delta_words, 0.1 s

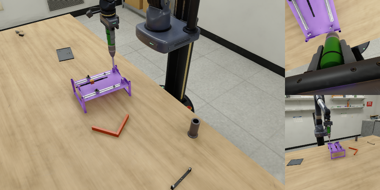R -151 564 1027, 0 100 0, -50 0 86, 36. Base. Camera 842, 1 67 74, 100 -1 0

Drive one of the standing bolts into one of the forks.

R down 3 tipaway 0 close 36
